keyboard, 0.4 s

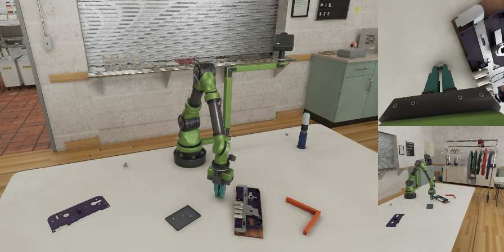R 112 705 898, 0 100 1, 88 0 -48, 12. Camera 725, -1 40 91, 100 2 0

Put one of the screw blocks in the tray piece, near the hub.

> r6 w1 x12
